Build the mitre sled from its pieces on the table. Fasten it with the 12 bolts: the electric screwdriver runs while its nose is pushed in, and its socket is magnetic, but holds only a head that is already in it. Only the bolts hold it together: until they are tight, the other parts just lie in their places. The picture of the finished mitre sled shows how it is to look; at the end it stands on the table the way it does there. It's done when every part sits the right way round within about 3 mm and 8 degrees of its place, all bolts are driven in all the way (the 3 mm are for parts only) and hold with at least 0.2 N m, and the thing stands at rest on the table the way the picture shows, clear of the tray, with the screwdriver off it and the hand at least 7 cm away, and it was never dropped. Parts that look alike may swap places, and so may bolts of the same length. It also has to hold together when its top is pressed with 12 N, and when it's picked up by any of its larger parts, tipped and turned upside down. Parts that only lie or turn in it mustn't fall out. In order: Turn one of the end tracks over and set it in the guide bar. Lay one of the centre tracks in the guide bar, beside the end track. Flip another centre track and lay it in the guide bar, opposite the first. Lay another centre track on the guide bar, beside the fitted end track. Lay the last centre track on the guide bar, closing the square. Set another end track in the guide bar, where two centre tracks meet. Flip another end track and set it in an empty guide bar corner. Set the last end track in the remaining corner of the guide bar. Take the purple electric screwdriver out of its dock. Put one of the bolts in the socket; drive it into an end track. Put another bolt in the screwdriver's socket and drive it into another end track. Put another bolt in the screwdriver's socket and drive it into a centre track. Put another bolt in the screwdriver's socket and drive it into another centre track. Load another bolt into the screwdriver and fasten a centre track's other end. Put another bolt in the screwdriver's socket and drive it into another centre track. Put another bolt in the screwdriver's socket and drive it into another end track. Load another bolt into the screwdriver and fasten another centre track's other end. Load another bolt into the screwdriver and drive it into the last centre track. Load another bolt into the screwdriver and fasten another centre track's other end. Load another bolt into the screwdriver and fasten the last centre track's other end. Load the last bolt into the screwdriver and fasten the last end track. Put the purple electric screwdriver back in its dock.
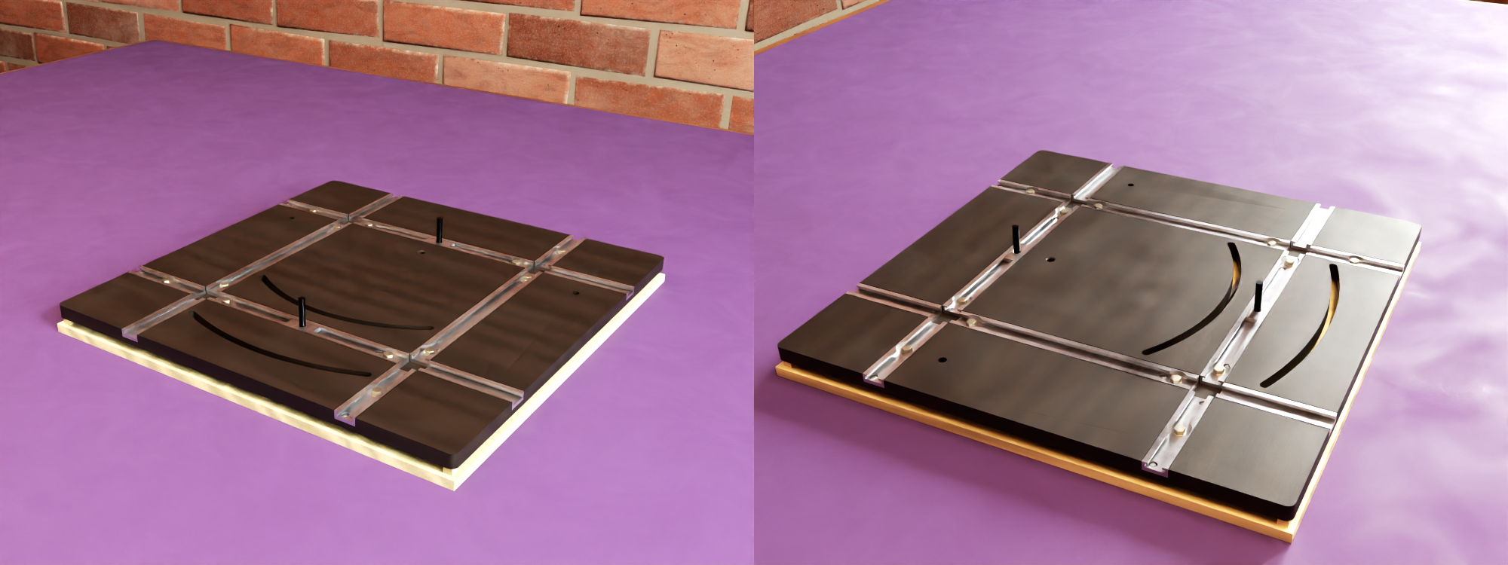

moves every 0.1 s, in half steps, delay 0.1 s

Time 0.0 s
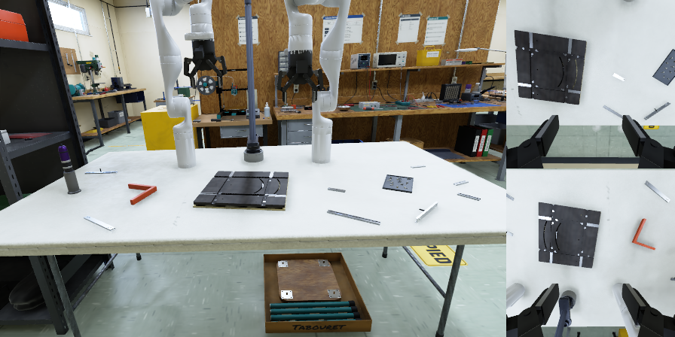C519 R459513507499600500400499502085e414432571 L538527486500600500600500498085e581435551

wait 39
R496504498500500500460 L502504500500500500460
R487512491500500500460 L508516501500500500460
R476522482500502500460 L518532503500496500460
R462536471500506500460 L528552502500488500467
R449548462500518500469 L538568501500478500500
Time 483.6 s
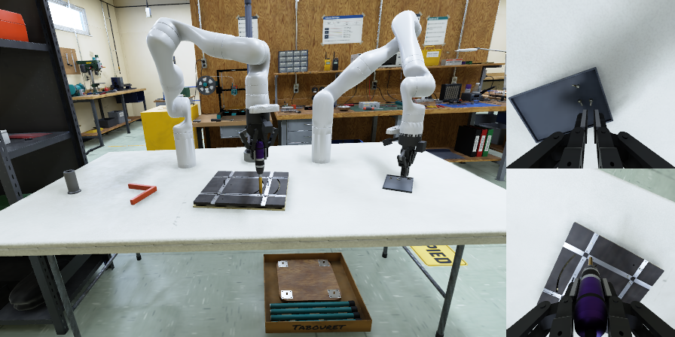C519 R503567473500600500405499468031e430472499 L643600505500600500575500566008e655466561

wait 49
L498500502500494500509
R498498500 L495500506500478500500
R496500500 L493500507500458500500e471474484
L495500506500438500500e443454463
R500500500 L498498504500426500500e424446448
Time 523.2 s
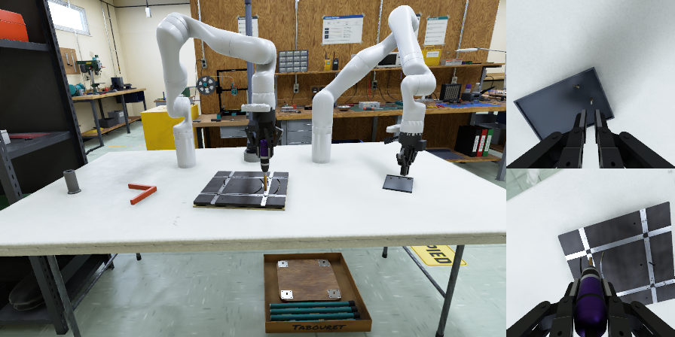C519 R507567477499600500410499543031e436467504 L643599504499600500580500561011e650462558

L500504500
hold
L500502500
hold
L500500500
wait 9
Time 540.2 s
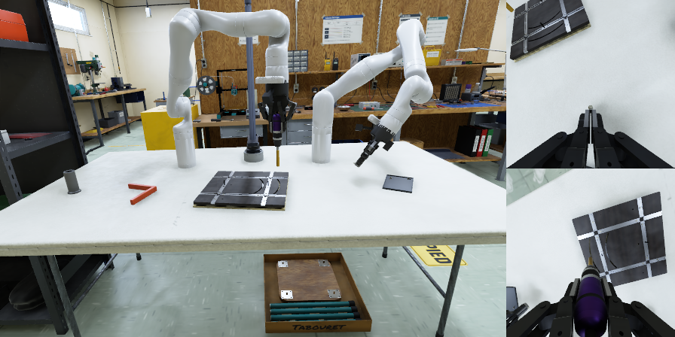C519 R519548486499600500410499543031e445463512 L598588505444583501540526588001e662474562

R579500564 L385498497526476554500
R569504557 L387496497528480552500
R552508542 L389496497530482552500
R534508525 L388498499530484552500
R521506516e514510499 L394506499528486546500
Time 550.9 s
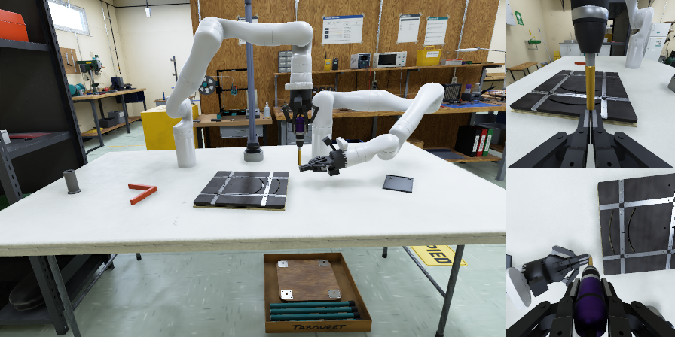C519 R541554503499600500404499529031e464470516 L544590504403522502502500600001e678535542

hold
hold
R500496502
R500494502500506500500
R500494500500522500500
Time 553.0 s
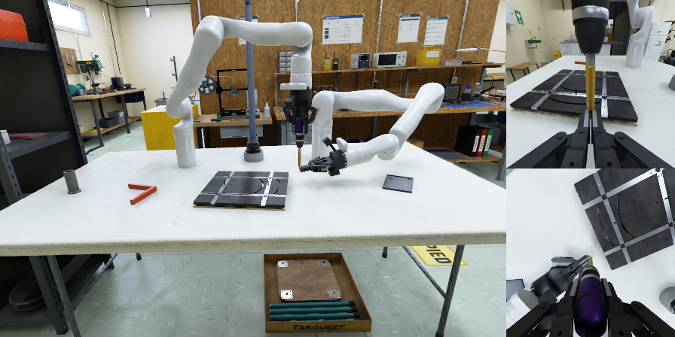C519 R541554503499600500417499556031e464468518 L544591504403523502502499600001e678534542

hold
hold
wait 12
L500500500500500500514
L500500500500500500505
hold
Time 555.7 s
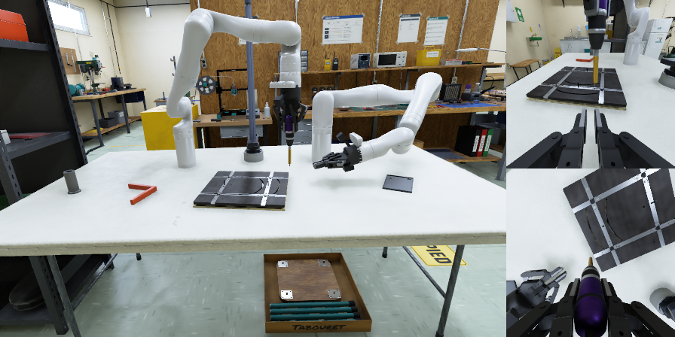C519 R532553507499600500417499556031e454461519 L557588504403526501501500600011e680522552

R408528532 L610504501498502454500
R426534524 L610502501498502452500
R453540516 L610504501498504450500
R479536508 L610504499496504450500
R490528501 L610504501498504450500
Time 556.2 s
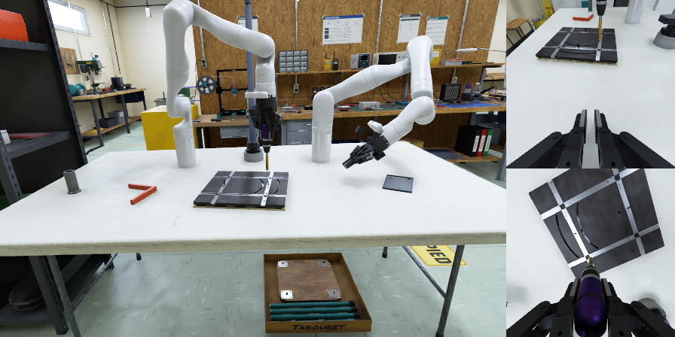C519 R510562514499600500417500556031e438452522 L589589504423564501503501600011e670487560

R498518498 L612504501498502450500
R502510500 L614502499498502450500
R502504500 L614504499498502450500
R500502500 L612502499498504450500
L614504499500504450500
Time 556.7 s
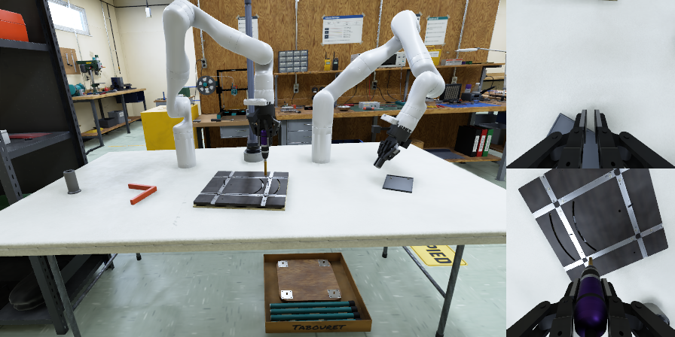C519 R509567514499600500417499556031e439453521 L619590504458591500505502600011e653464562

L614508499500504448500
L602518500498502454500
L582530499497502468500
L560534499498502480500
L534532499
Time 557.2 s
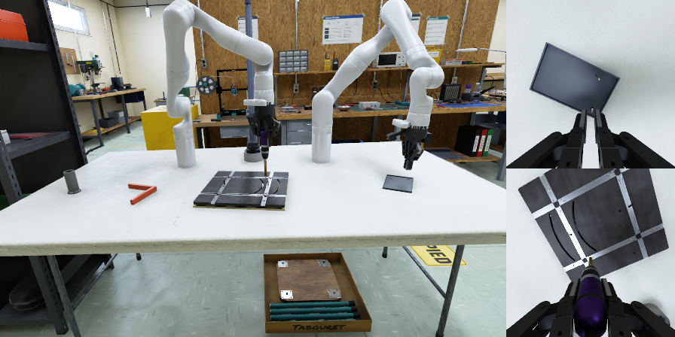C519 R509567514499600500417499556031e439453521 L645593504494600500508500600011e642455556

L514524499
L504518500502500498500
L504508498
L502506498500500498500
L502504500
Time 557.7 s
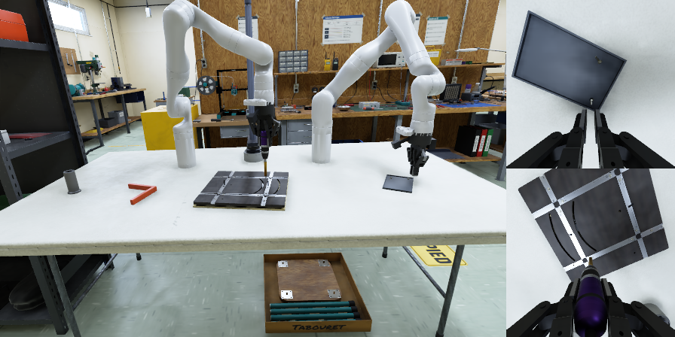C519 R509567514499600500417499556031e439453521 L652599504500600500508500600011e644458552

hold
hold
hold
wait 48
L496502500
R500500500 L484506501500504500500
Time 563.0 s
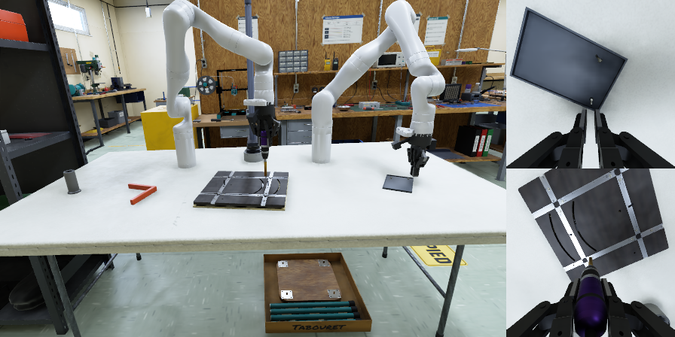C519 R509567514499600500417499556031e439453521 L652600504500600500508500600011e644458552

L472510502500506500500
R500500502 L472514502
R502502502 L482514503500502500500
L488512501
R500504500 L496510500
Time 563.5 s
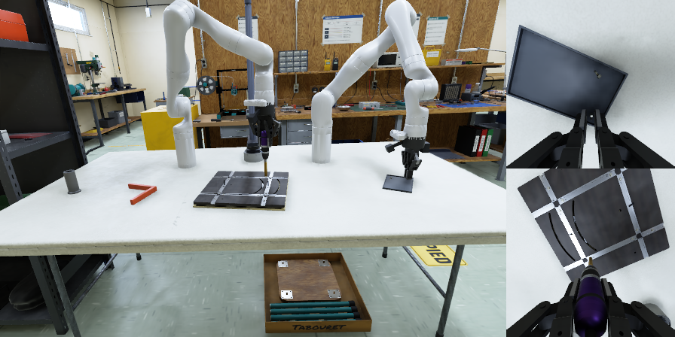C519 R509567515499600500417499556031e439454521 L647602505500600500511500599011e643458549

R500504500
R500506500 L500504502
hold
hold
L500502500500500500496
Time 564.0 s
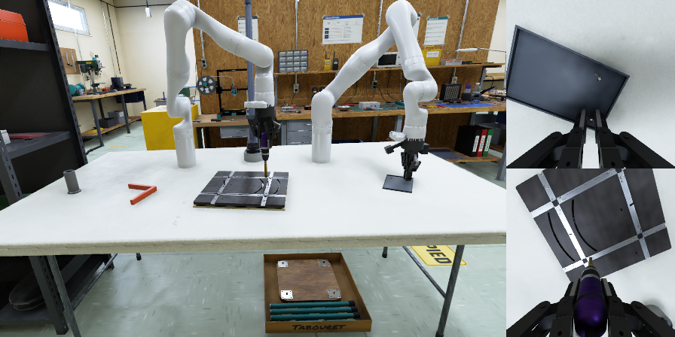C519 R509569515499600500417499556031e439454520 L646604505500600500511500599011e643458548

hold
hold
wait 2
L492494501
L482486501
L476488500
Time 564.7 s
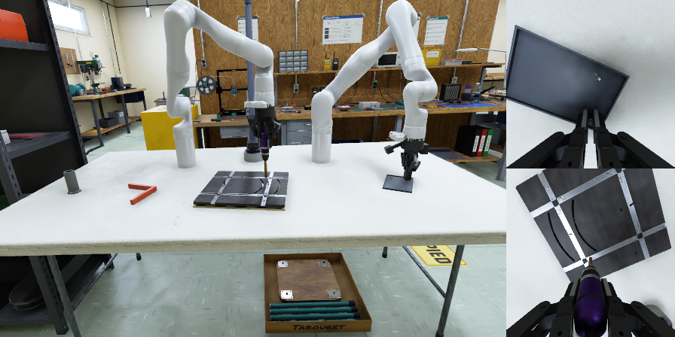C519 R509569515499600500417499556031e439454520 L646604505500600500511500599006e643458548

L474500500
L480508502
L492508501
L498506498
L500506500500502500504
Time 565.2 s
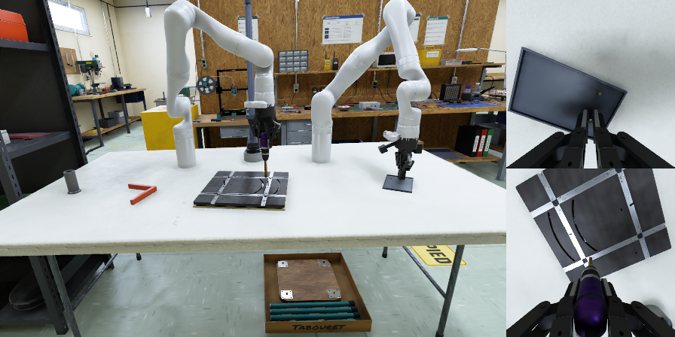C519 R509569515499600500417499556031e439454520 L641603505500600500511500599006e640456546

hold
hold
hold
hold
L506500500
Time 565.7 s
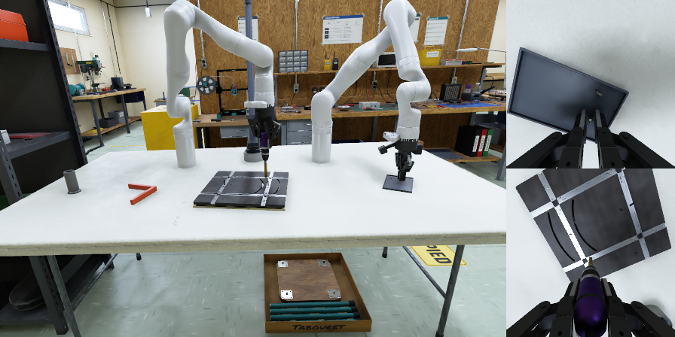C519 R509569515499600500417499556031e439454520 L641604505500600500512500599010e640457546

L514498499
L520498498
L520498496
L514500497
L510502497
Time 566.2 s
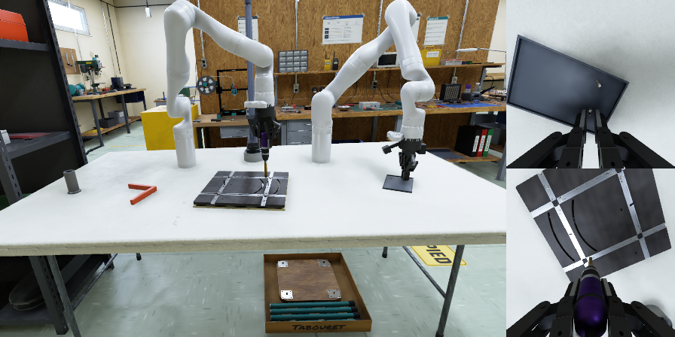C519 R509569515499600500417499556031e439454520 L644604505500600500512500599010e642458547

L504504500
hold
L500502500
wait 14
R498498500
L500500500
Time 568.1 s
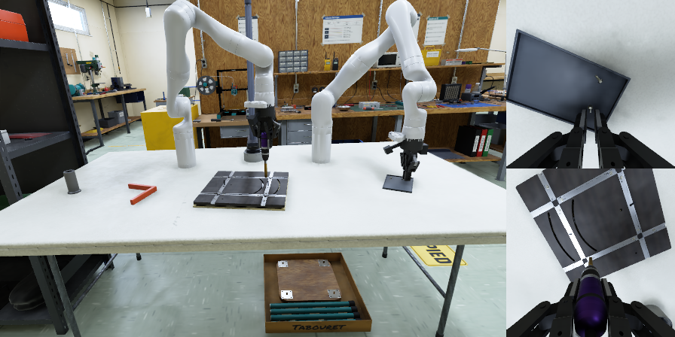C519 R509569515499600500417499556031e439454520 L645604504500600500512500599010e642458547

hold
R500500498 L498502500500500500495
L498502500500500500495
R502502500 L498500500500500500495
L500494500
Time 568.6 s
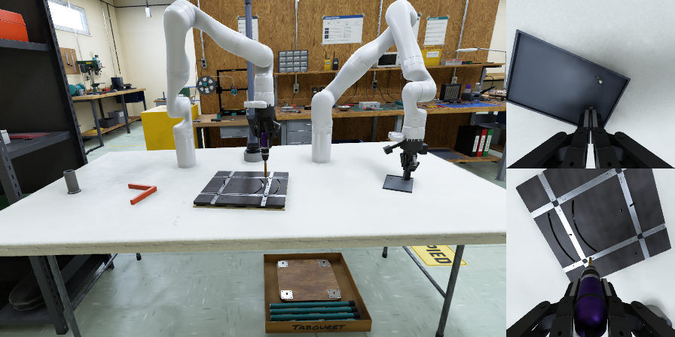C519 R509569514499600500417499556031e439454520 L645604504500600500512500599001e642458547

R500502502
R498504502 L502502500
R496508502
R496510500
R496512500
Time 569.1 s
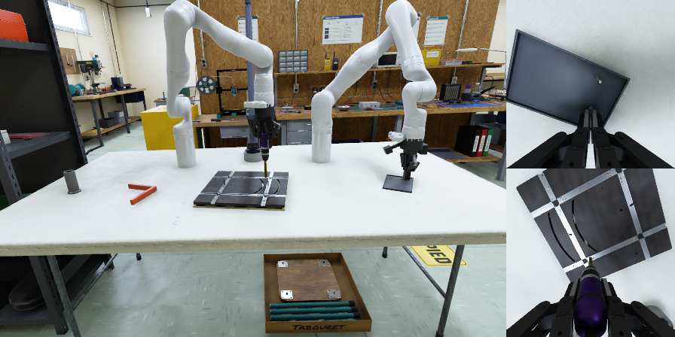C519 R509569515499600499417500556031e439454520 L645604504500600500512500599002e642458547

R496512500
hold
R496510502
hold
hold
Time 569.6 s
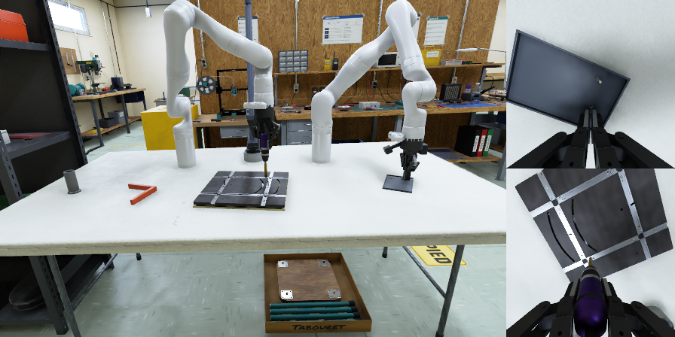C519 R509570515499600500417500556031e439454520 L645604504500600500512500599002e642458547

hold
hold
hold
hold
R498510500
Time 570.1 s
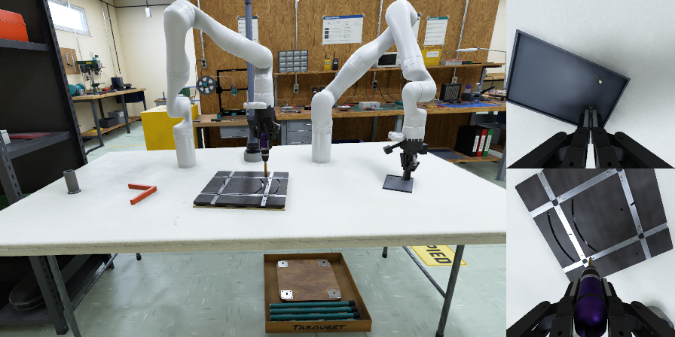C519 R509570515499600499417500556031e439454520 L645604504500600500512500599002e642458547

hold
R496510500
R496510502
hold
R498510500
